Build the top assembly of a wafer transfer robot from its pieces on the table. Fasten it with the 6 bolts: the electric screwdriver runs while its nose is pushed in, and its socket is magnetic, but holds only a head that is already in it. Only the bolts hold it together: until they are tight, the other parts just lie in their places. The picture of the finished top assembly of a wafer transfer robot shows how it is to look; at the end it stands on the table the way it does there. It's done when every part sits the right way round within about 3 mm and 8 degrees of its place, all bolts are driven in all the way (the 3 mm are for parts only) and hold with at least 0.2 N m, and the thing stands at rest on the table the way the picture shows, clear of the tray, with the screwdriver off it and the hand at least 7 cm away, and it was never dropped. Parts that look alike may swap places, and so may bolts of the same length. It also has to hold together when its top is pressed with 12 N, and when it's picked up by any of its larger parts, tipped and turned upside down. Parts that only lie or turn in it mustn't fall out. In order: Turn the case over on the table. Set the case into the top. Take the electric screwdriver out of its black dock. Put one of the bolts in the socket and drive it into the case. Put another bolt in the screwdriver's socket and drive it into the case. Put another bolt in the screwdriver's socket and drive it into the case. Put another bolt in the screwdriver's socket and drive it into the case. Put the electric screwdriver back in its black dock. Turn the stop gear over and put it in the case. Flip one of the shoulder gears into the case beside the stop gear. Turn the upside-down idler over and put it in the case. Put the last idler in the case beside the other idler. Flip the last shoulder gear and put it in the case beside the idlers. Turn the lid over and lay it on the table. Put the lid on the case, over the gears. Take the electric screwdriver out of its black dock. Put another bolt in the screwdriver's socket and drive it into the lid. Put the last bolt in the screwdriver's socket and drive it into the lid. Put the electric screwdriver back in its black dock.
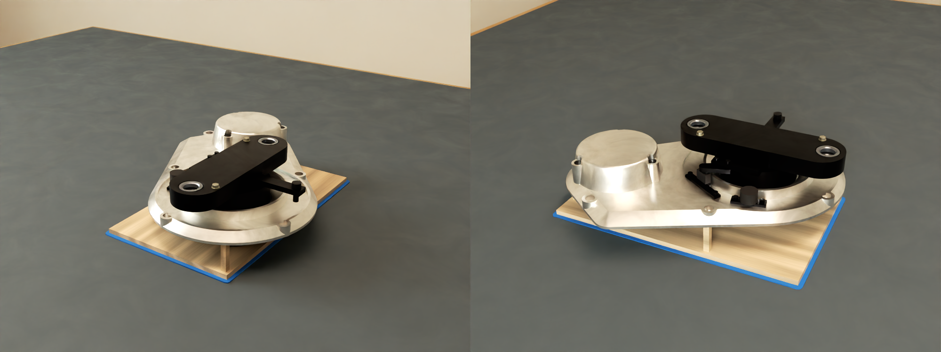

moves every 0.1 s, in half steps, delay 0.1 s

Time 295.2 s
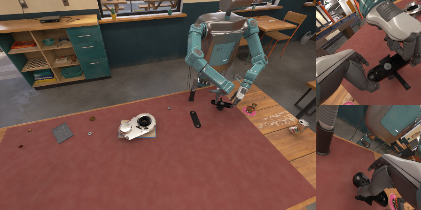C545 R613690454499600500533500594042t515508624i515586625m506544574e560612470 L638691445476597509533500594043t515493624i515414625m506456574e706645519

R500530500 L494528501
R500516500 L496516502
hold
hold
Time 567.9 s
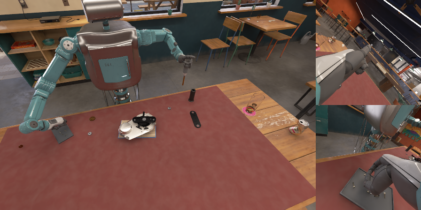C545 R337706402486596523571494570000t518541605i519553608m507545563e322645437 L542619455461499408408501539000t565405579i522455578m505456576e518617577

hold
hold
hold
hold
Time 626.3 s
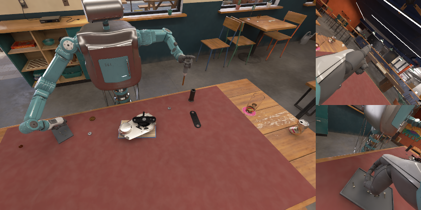C545 R337706402486596523571494570000t518541606i519553608m507545563e322645437 L542619455461499408408501539000t565405579i522455578m505456576e518617577

hold
hold
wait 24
Le494512499
hold
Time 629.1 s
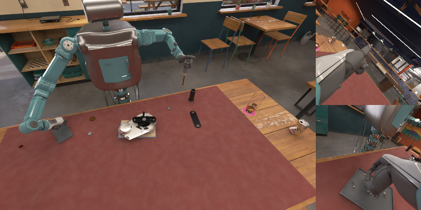C545 R336706402486596523571494570000t518541606i519553608m507545563e322645437 L542619455461500408408501539000t565405579i522455578m505456576e518617577

hold
hold
hold
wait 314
L505498492502504500500
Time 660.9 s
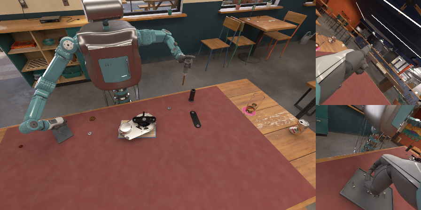C545 R337706402486596523571494570000t518541606i519553608m507545563e322645437 L542619455461500408408501539000t565405579i522455577m505456576e517619577

L512494479502512500500
L519492463500520500500e537534461
L526492450500524502500
L531488440500530502500i500501495
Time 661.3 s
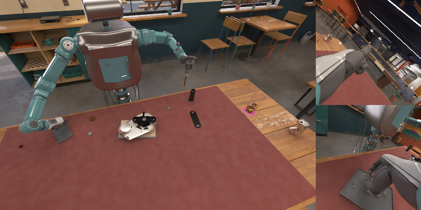C545 R337706402486596523571494570000t518541606i519553608m507545563e322645437 L544619451454499411411500546000t565405579i522456577m505456576e521623572

L533484437502532502500e565524419
L534482433502534502500
L532484430502534502500m500500495
L532486430500532500500
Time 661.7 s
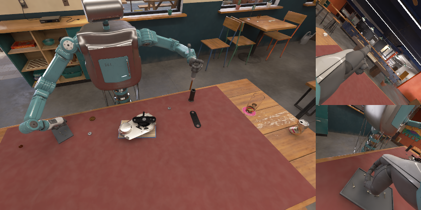C545 R336706402486596523571494570000t518541606i519553608m507545563e322645437 L550616438434498425425498566000t565405579i522456577m505457576e534630555

L532486432500532500500
L529484440502530500500e545482401
L526484448502526500500
L522488458500520500500m501500495
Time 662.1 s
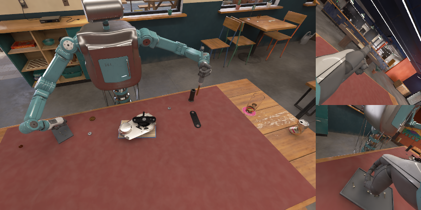C545 R337706402486596523571494570000t518541606i519553608m507545563e322645437 L555613425418497443443497582000t565405579i522456577m505457576e546627534

L519490467500514500500
L510492477500510500500i500500495
hold
hold
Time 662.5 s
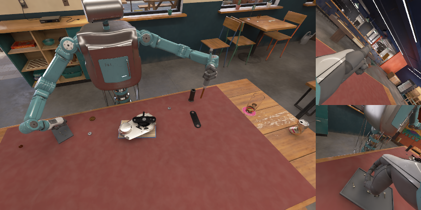C545 R337706402486596523571494570000t518541606i519553608m507545563e322645437 L559612418411496454454497589000t565405579i522457577m505457576e549626519

Lm500500495
L500498500
hold
Li500500495m500500494
hold
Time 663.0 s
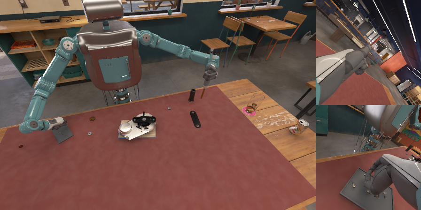C545 R337706402486596523571494570000t518541606i519553608m507545563e322645437 L559611417411496454455497589000t565405579i522457577m505458575e549626519

hold
hold
hold
hold
Le495512494
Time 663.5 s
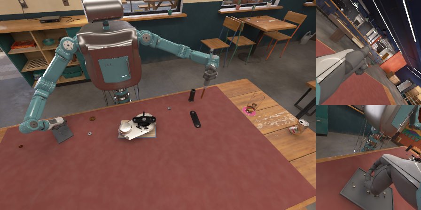C545 R337706402486596523571494570000t518541606i519553608m507545563e322645437 L559611417411496454454497589000t565405579i522457576m505458575e549626519

Le489526487
Le488532481
Le488532481
hold
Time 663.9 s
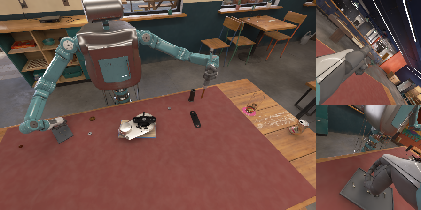C545 R337706402486596523571494570000t518541606i519553608m507545563e322645437 L559611418411496454454497589000t565405579i522457576m505458575e547630516

hold
Li501500495
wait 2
Li500500495
hold
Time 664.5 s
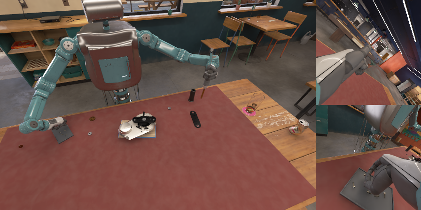C545 R336706402486596523571494570000t518541606i519553608m507545563e322646438 L559611418411496454454497589000t565405579i522457576m505458575e546633515

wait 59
R500498500 L498498500
R506490501500504498500 L486498499
R514480499502510496500e492490501 L472498496
R522476498504518494500 L456496494500502498500
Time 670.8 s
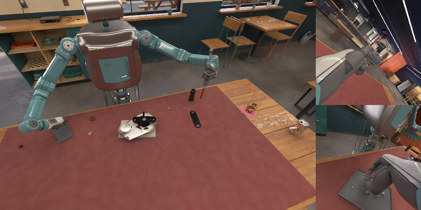C545 R338705402487596523572493569000t518541606i519553608m507545563e321646438 L557611417411496454455497589000t565405579i522457576m505458575e546633515

R528476496505526490500e488486499 L444494493
R536478497507530489500 L430492492500504500500
R536476497507534489500e487496509 L420490491500504500500
R541478495509536487500 L416490491500504500500
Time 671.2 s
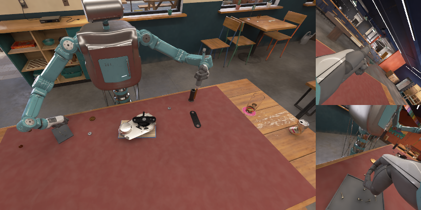C545 R345700401498596529583485554000t518541606i519553608m507545563e319643438 L544610416410496456456497590000t565405579i522457576m505458575e545635519

R539478493511536487500 L414492491500504498500
R543480496515534487500 L415494489500504498500
R542482498517532487500 L415492487500504500500
R543484496517530487500 L415492487502506500500
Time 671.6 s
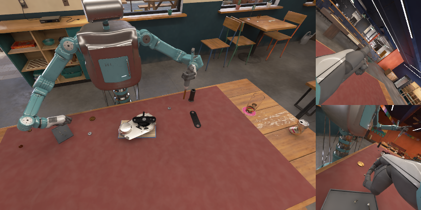C545 R354695401514592536592474529000t518541606i519553608m507545563e319645440 L526609413409496459459497591000t565405579i522457576m505458575e544636521

R543486496519530488500 L417490489
R543486496521530488500 L419490489500504498500
R540486497521528488500 L419492489500504498500
R540486497521528486500 L419492489500504498500i500500495e516474481
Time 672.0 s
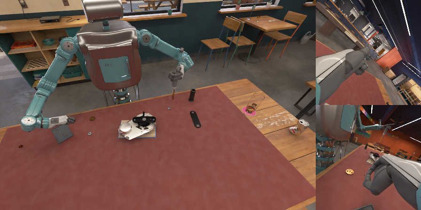C545 R364691400531584544593464504000t518541606i519553608m507545563e320648442 L508607411408496462462497593000t565405579i522458576m505459575e545634520

R540488497523528486500 L419492489500504500500
R542490498525526486500 L419490489500504500500
R543488496525524488500 L419490489500504498500
R544490498527522486500 L416492491500504498500
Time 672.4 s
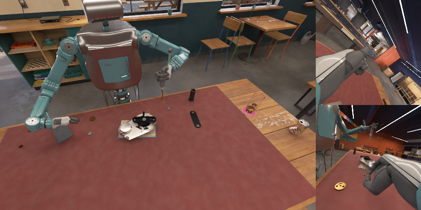C545 R373688399547572550588457479000t518541606i519553608m507545563e323652445 L491605408406496465465497594000t565405579i522458576m505459575e548629515

R542490498527522486500 L414494491500504498500
R543490496527522486500e511516515 L415494489500504500500
R545488496527522486500 L415494487502504500500
R544490498529522486500 L415492489
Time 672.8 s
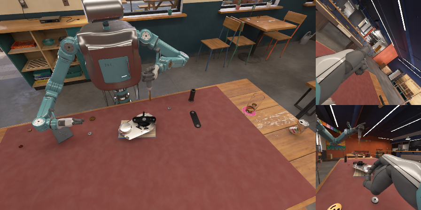C545 R383685399562556555579455457000t518541606i519553608m507545563e326656448 L472604406405495469469497595000t565405579i522458576m505459575e545633504

R542490500529520486500 L414490491500502498500
R542490502529520486500 L414490491500504498500
R542492502529520486500 L415490489500504498500
R544492500529518484500 L415490487500504498500e437524436
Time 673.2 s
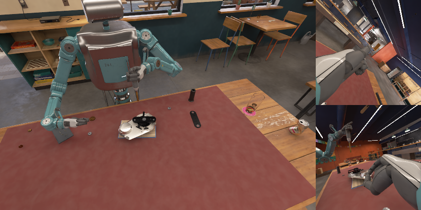C545 R393682399575538555567460437000t518541606i519553608m507545563e329660453 L454602404404495471471497596000t565405579i522458576m505459574e532646489

R546492498529516484500 L415490487500504498500
R546492500531514485500 L415492487500504498500m500500494
R544492502531514485500 L417494489500504500500
R544492500531514485500 L417494489500504500500
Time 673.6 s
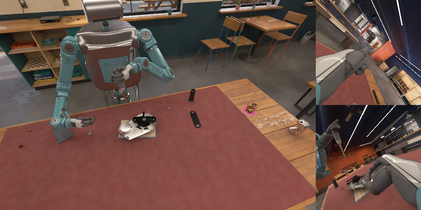C545 R403680399584517552555470422000t518541606i519553608m507545563e334664458 L436600401403496474474497597000t565405579i522458576m505459574e518650476

R544492500532514483500 L414492491500504498500e436502454
R546492502532514483500 L415490489500504498500i500500495e450486452
R546494504531514485500 L419492489e454482456
R542494504529512486500 L429492490500502498500m500499494
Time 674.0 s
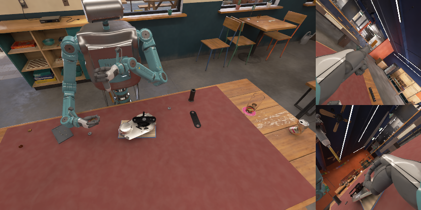C545 R413677399589495545544483412000t518541606i519553608m507545563e340668463 L418599399403495477478497597000t565405579i521458575m505460574e504651466

R536494505525510488500 L441494491500504498500i501500495
R528496506521510490500 L454496494
R522498504515508493500 L468496495
R512498503508504497500 L484498499i500500494
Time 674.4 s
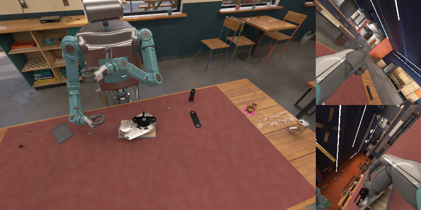C545 R420676399591480536536496407000t518541606i519553608m507545563e344671469 L406598397402496479479497598000t565405579i522459575m505460574e494649460

Lm500499494
L500500500
hold
hold
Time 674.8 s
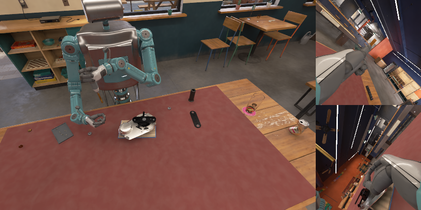C545 R421676399591479535535498406000t518541606i519553608m507545563e345671470 L405598397402496479479497598000t565405579i522459575m505460573e492649460

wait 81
Ri501495497
hold
hold
hold
hold
hold
hold
hold
hold
hold
hold
hold
hold
hold
hold
hold
hold
hold
hold
hold
hold
hold
hold
hold
hold
hold
hold
hold
hold
hold
hold
hold
hold
hold
hold
hold
hold
hold
hold
hold
hold
hold
hold
hold
hold
hold
hold
hold
R500500500500498500500 L500510500498502500500
R502500500500496500500 L498528502498504500500
R502502500500494500500 L498548502496504502500e516522525
